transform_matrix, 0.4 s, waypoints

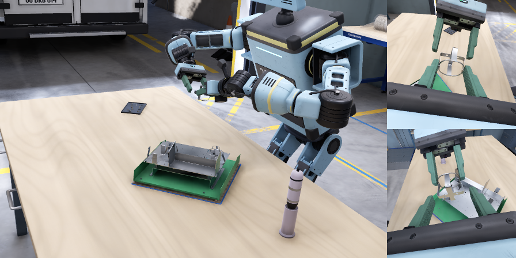R 455 -12 1035, 9 90 -43, 98 0 19, 69. L 454 44 1038, 8 -90 -43, -98 0 -18, 48. Base. Camera 1234 1380 1546, -44 -81 -39, -89 46 6
right matrix: -0.165 0.983 0.085 0.455 0.437 -0.005 0.900 -0.012 0.884 0.186 -0.429 1.035; gripper: 0.069
left matrix: -0.162 -0.984 0.080 0.454 -0.442 0.000 -0.897 0.044 0.882 -0.181 -0.435 1.038; gripper: 0.048
base: 0.000 0.000 0.000

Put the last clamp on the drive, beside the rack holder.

right matrix: 0.173 0.981 0.083 0.432 0.682 -0.180 0.709 -0.122 0.710 -0.066 -0.701 1.038
left matrix: -0.115 -0.990 0.079 0.478 -0.745 0.033 -0.667 0.067 0.657 -0.135 -0.741 1.006; gripper: 0.042
